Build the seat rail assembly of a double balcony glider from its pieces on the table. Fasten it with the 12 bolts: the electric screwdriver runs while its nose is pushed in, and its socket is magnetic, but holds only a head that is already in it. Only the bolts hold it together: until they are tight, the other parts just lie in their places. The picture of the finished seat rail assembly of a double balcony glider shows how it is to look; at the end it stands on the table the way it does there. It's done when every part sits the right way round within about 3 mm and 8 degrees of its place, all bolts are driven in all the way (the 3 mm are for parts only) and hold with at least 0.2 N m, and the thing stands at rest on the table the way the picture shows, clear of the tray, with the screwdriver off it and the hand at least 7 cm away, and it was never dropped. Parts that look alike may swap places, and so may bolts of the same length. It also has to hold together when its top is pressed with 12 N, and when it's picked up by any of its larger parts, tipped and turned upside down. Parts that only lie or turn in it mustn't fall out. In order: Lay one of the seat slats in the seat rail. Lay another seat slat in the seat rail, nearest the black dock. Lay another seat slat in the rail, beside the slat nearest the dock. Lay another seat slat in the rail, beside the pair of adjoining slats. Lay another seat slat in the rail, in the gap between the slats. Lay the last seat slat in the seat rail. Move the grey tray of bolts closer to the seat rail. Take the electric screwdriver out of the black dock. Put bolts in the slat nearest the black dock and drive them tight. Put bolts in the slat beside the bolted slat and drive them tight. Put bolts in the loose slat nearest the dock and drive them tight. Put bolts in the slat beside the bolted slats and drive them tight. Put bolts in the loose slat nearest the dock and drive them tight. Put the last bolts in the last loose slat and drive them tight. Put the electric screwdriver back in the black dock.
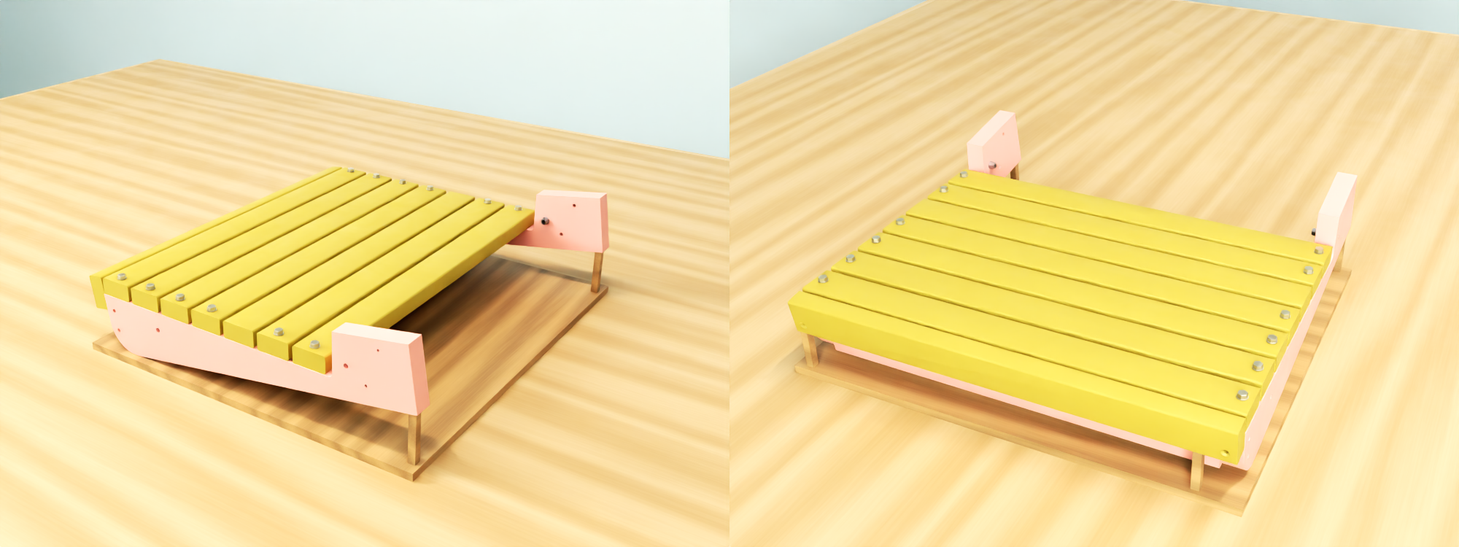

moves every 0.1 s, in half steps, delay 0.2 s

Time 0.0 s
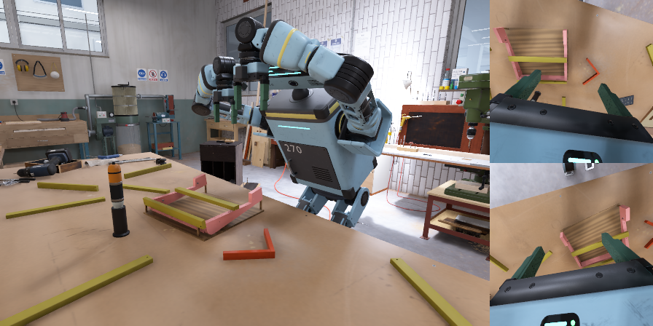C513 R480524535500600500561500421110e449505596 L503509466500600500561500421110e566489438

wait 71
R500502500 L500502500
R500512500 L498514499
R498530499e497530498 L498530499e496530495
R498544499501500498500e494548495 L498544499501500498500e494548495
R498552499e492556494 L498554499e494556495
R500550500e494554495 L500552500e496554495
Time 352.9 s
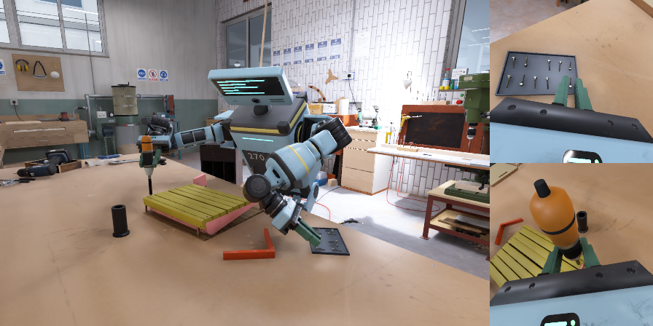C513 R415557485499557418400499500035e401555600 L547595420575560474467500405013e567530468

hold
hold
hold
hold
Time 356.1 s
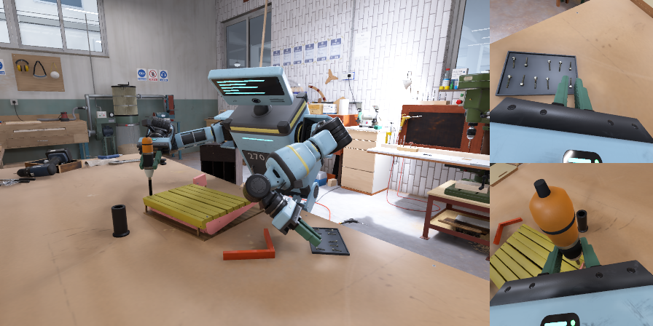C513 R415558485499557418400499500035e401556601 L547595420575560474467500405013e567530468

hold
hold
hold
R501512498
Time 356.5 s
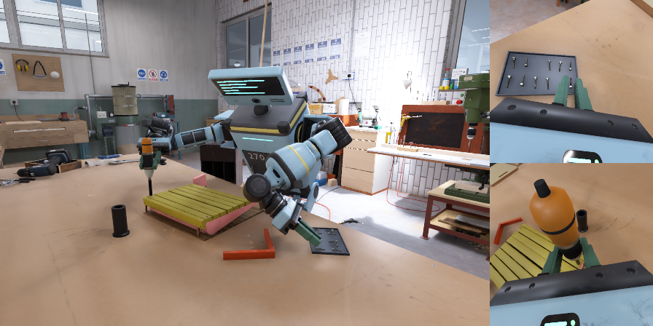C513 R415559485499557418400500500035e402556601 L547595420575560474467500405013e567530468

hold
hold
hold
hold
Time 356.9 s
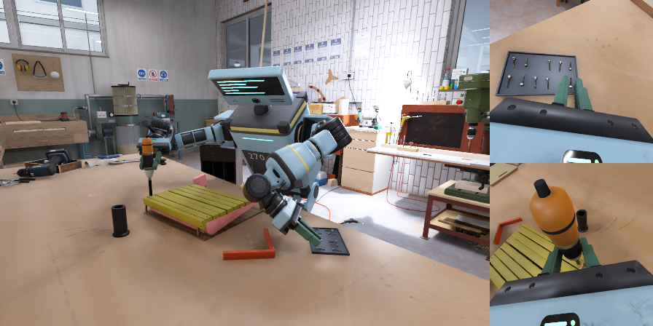C513 R415559485499556417400499500035e402556601 L547595420575560474467500405013e567530468

hold
hold
hold
hold
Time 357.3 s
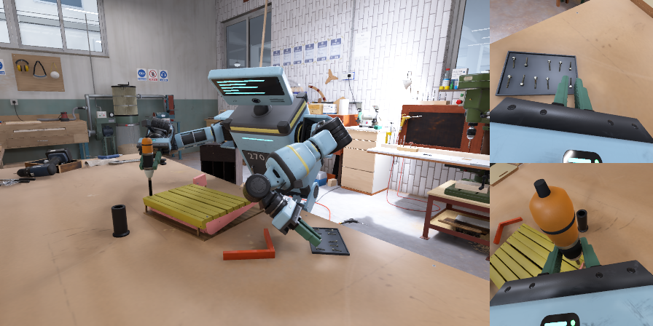C513 R415559485499556417400499500035e402556601 L547595420575560474467500405013e567530468

Re526568472
R501506498
R498496499
R498478499
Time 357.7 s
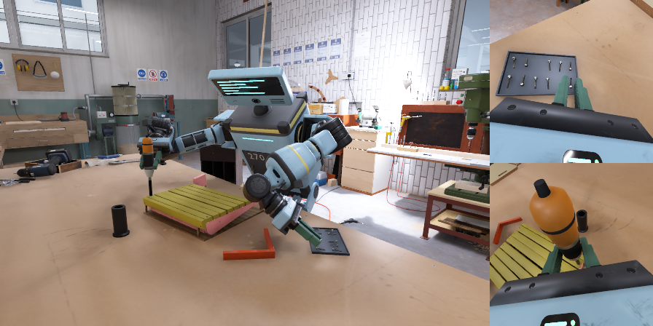C513 R415559485499557418400499500035e405564597 L547595420575560474467500405013e567530468

R498474499
R500466500
R502484501
R500494500
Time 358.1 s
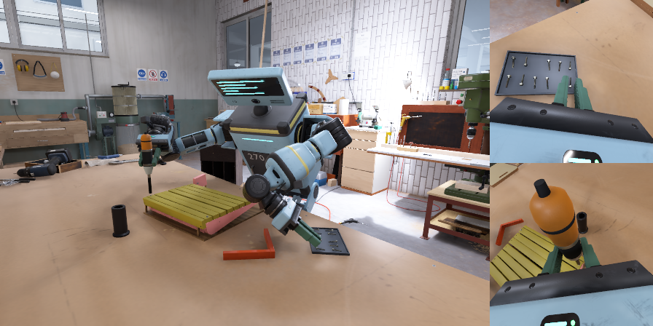C513 R415554485499557418400500500035e405561596 L547595420575560474467500405013e567530468

hold
hold
hold
hold
hold
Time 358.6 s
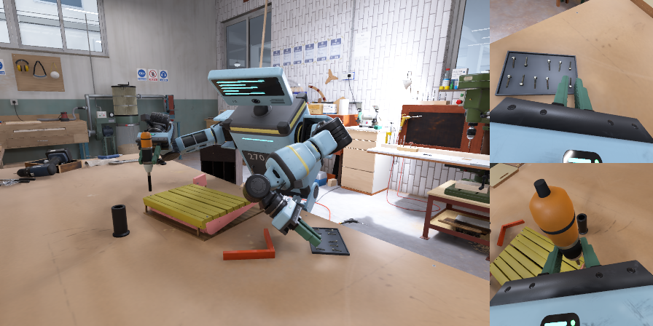C513 R415554485499557418400500500035e405561596 L547595420575560474467500405013e567530468

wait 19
L502502497
L502504494500502497500
L502506497
L500506500
L502504501
L502504501
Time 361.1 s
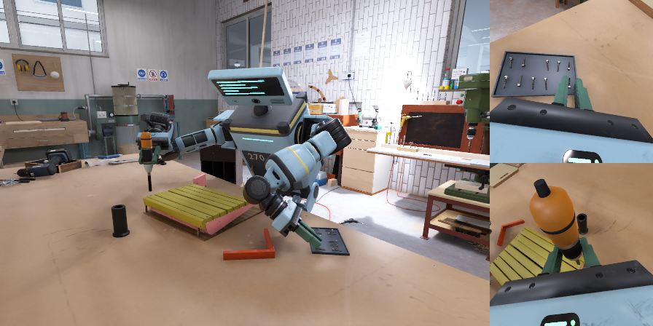C513 R415554485499557418400500500035e405561596 L547596419576559473466500406013e567531468

L503502502
L503500502
L502500504
L500502503
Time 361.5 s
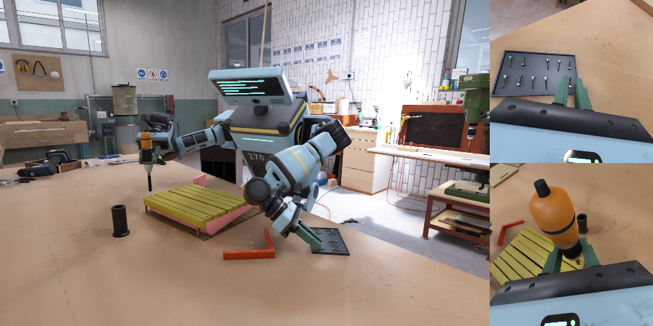C513 R415554485499557418400500500035e405561596 L548596419576559473466500406013e567531468

L500504500
L500506500
L500508500
L500506500
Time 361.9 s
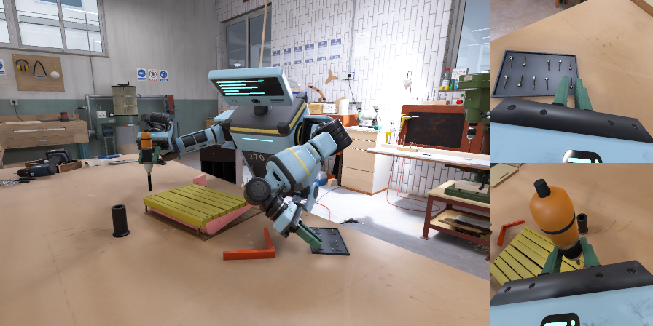C513 R415554485499557418400500500035e405561596 L548597419576559473467500406013e567531468

hold
hold
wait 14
L500502500500500500487
hold
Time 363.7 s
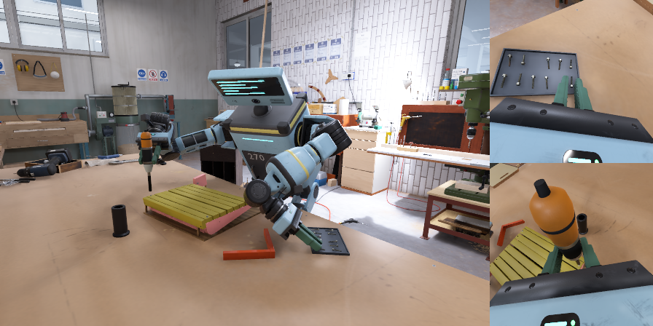C513 R415554485499557418400500500035e405561596 L548598419576559473467500406013e567532468

hold
hold
hold
L500500500
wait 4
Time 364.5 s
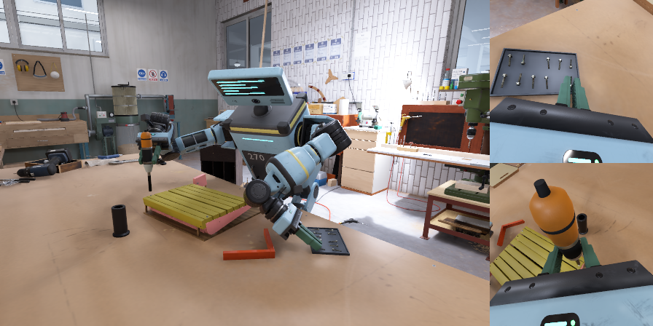C513 R415554485499557418400500500035e405561596 L548598419576559473467500406006e567532468

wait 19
R502492501 L500496500
R500478503 L499482502502500501500
R501460516500504500500 L492464507502500504500
R501444541500510500500 L474446518503500510500
R502440567500514500500 L452438526506502515500
R499452587500518500500 L432444539510502520500
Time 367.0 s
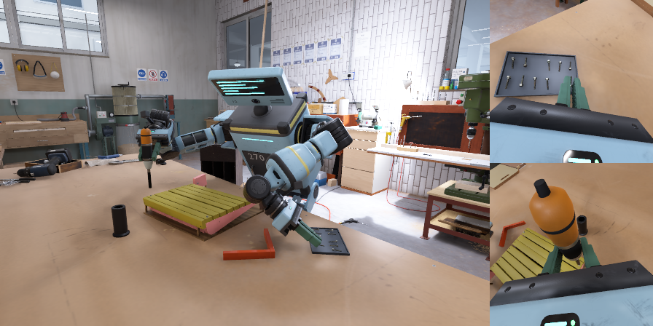C513 R415548487498557418400500503035e403558597 L546593420575561474466500406006e568528469

R497468596500522500500 L421456548509502524500
R495480602500524500500 L415462551509502527500
R495486605500524500500 L410468555512502527500e476476509
R498490604500524500500e486486570 L409476556512502527500
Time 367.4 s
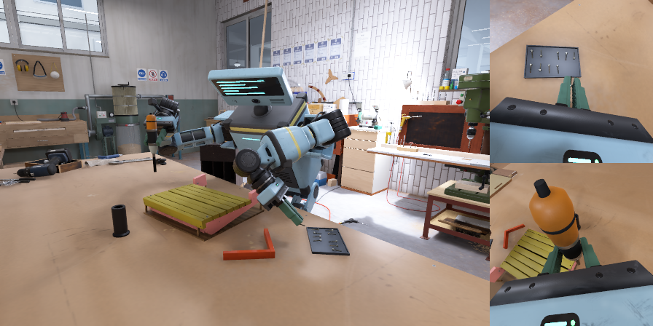C513 R415539506486557419401500517035e399554609 L531581429563574476465500406006e566522470

R501492601501524498500 L408484558512504530500e473488509
R503502591503522500500 L411492557512504530500
R502494577500518500500 L406480554511502531500
R500502556501512498500 L406490554512502530500
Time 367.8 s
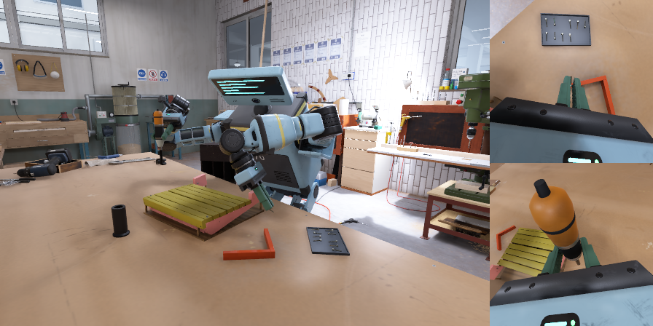C513 R414537528472557423406500534035e397552624 L511576441545587482462501407006e559518472

R497500533500508500500 L404490550512504530500
R497500513502504501500 L405490548511504529500
R499498504 L407492549512502530500
L405494555512504530500
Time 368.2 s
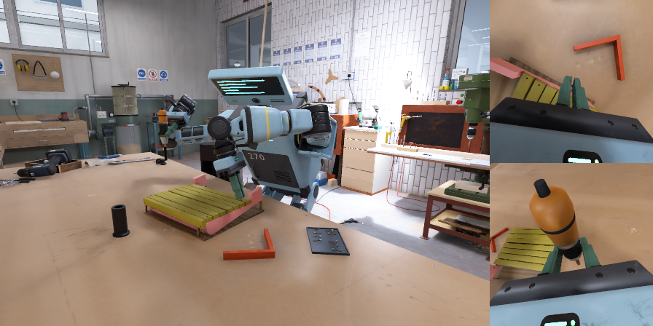C513 R414537538465557425409500542035e396551630 L490574453524596490460500408006e551519474

L405496558511504531500
L407498559511502531500
L408498558512502530500
L407496555512504530500
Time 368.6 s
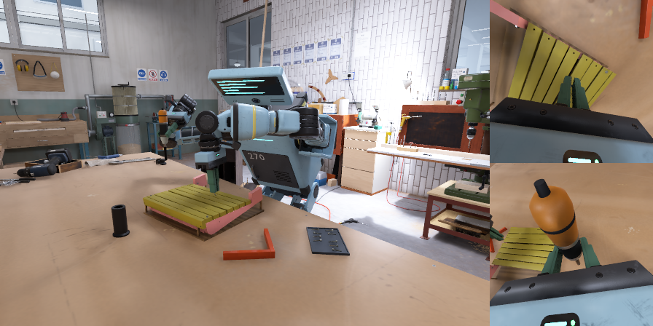C513 R414537538465557426409499542035e396550630 L469572465502600498458499409006e544522477

L407496555511504531500e465510516
L405498555511504531500
L402502556512504530500
L401504553511502529500
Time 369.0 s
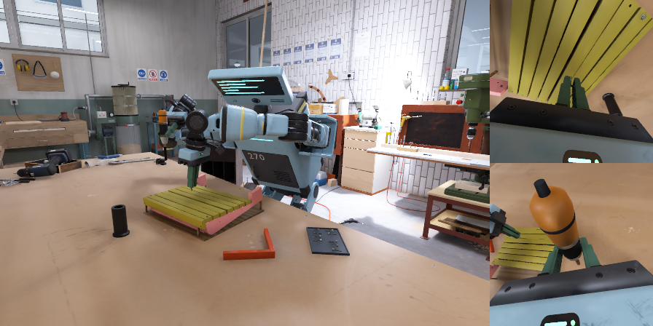C513 R414537538465557426409499542035e396550630 L449571477480598507456498410006e535525481

L405504551511502529500
L419508549509502527500
L438516538507502520500
L460522522505502514500
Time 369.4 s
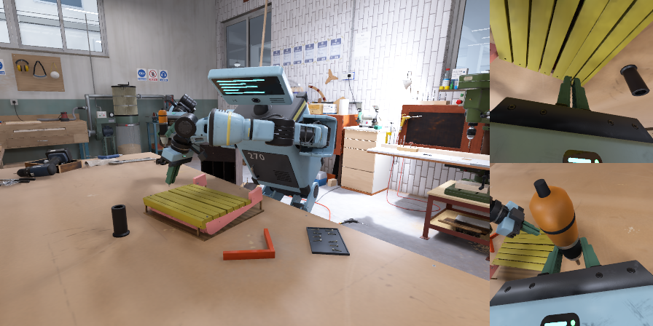C513 R414537538465557426409499542035e396550630 L428572489461590516455496411006e526531487

L480524510501500508500
L495518504
L502512501
L501508498
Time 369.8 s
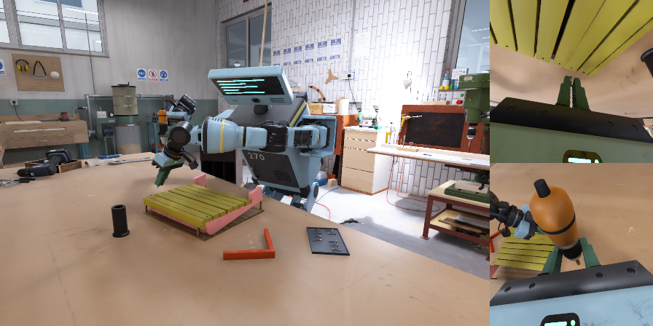C513 R414537538465557426409499542035e396550630 L420577493452586519454494411006e523535488

L500508497
hold
L500504500
L500504500
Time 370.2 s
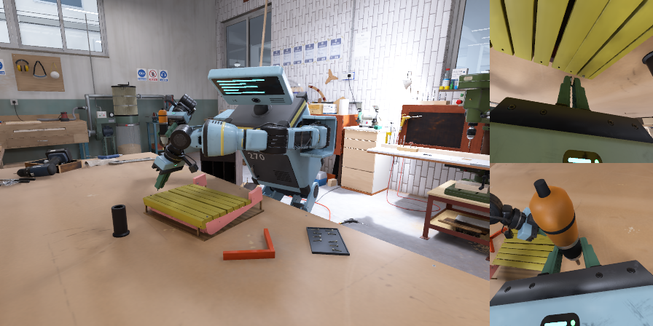C513 R414537538465557426409499542035e396550630 L420579493452586519455494411006e523535488

L500504500
hold
hold
hold
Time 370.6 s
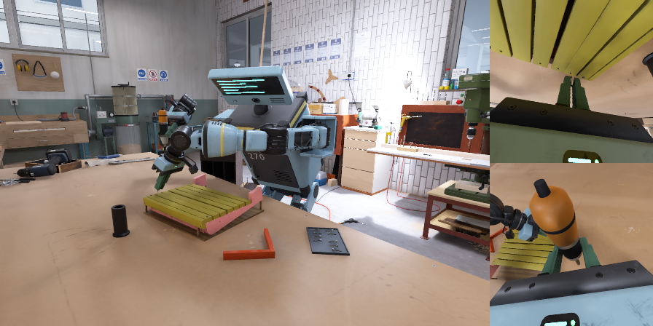C513 R414537538465557426409499542035e396550630 L420579493452586519455494411006e523536488

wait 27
L502504501
L503508502
L502508501
L502506501
L500504500
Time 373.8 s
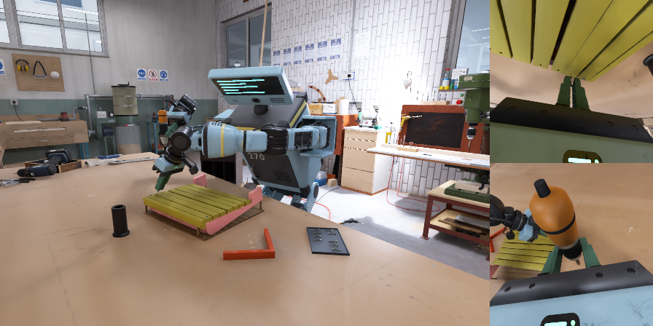C513 R414537538465557426409499542035e396550630 L421581493452586519454494411006e524536488

L500502500
L500502500
L502502501
L502504501
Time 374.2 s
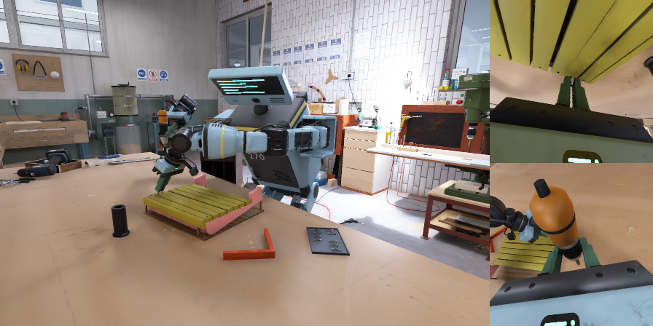C513 R414537538465557426409499542035e396550630 L421581493452586519454494411006e524537488

L499504502
L499504502
L500504500
L500504500
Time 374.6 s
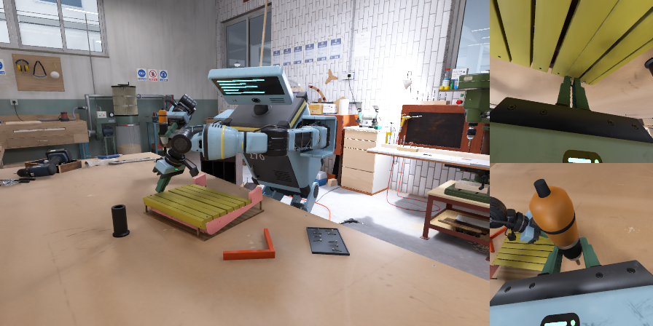C513 R414537538465557426409499542035e396550630 L421582493452586519455494411006e524537488

L500504500
L500504500
hold
hold
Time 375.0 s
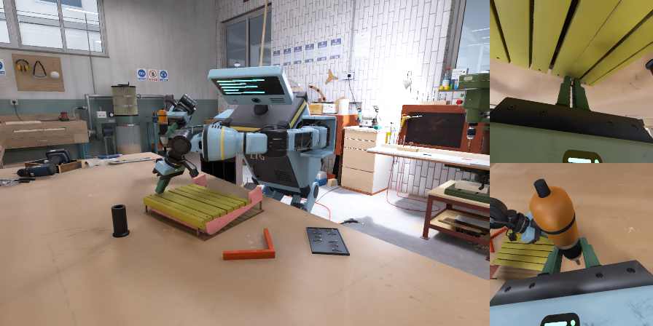C513 R414537538465557426409499542035e396550630 L421583493452586519454494411006e524538488

L500498500
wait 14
L500500500500500500514
L500500500500500500505
hold
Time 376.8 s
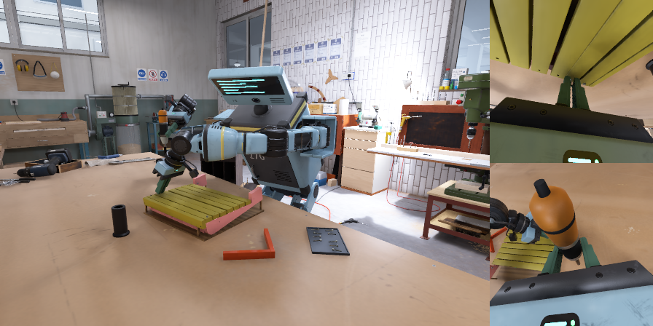C513 R414537538465557426409499542035e396550630 L421583493452586519454494411006e524538488

hold
hold
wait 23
L500486500
L503470500500500500505
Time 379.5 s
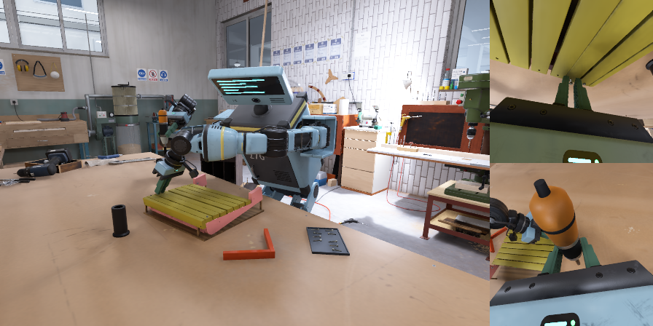C513 R414537538465557426409499542035e396550630 L421583493452586519454494411011e524538488

L523460490498500493500
L548462477495496484497
L577468466494494475500
L600478461493494470500
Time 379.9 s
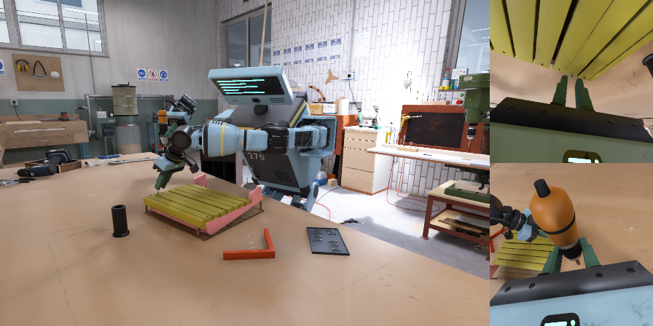C513 R414537538465557426409500542035e396550630 L424577492456588518455495411016e526532486

L614488459491494466500
L618496462491492466500
L616498458491492466500
L615496455491492466500
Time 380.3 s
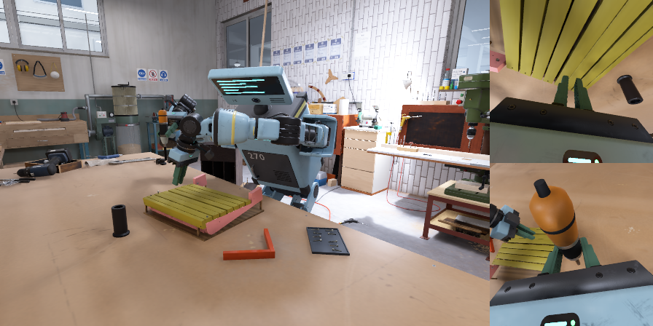C513 R414537538465557426409500542035e396550630 L446573484475596510459499409013e538525480

L615498455490494464500
L615498455490494464500e545474487
L611498457491492463500
L608498462492492464500
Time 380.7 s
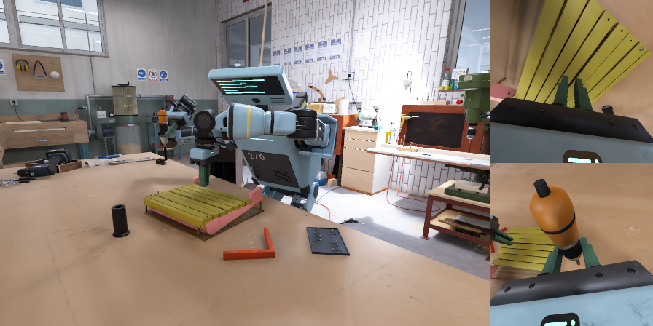C513 R414537538465557426409499542035e396551630 L470572474500600502464502407013e549520475

L603500461491492466500
L607508456490492464500e535476497
L608510454490492464500
L608510454490494464500e536486495
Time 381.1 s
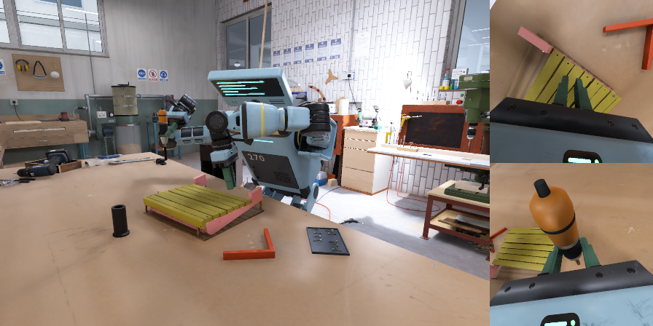C513 R414537538465557426409499542035e396551629 L493572465525597496471504404013e558516474

L611516454491494466500
L614516456491492466500
L611520457491492466500
L603522458491492466500
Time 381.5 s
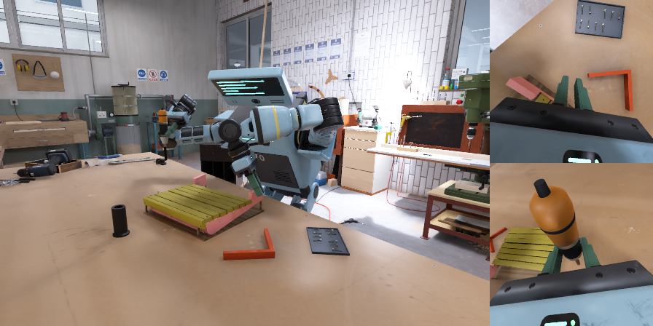C513 R414537538465557426409500542035e396551629 L517575455549587492477504403013e567515472

L598528461490494467500e525512494
L595536462490494467500
L581546466492494474500
L563554473494494478500
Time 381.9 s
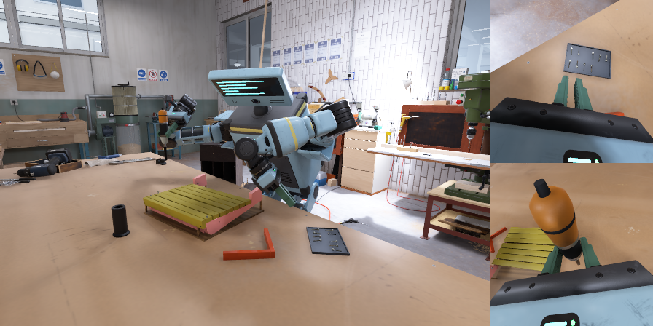C513 R414537538465558426409499542035e396551629 L540581447570571489483502401013e573518470

L539554482495498486500
L516546492498500493500
L504528498
hold
